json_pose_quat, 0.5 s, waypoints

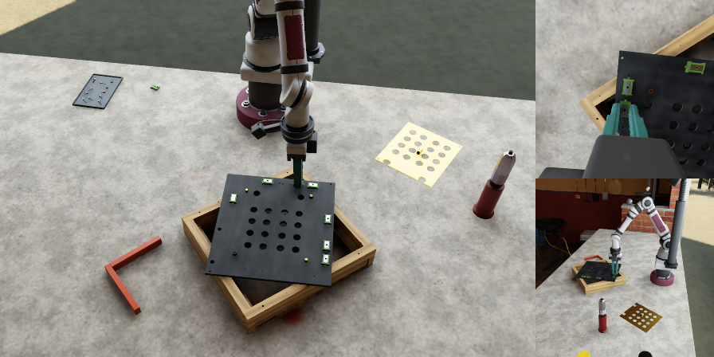R 322 120 88, 0 6 -100, 100 4 0, 12. Camera 1135 169 966, -67 -10 -73, -15 99 0
{"arm": {"position": [0.322, 0.120, 0.088], "rotation": [0.021, -0.692, -0.722, -0.020], "gripper": 0.012}}

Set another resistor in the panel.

{"arm": {"position": [0.322, 0.120, 0.080], "gripper": 0.000}}
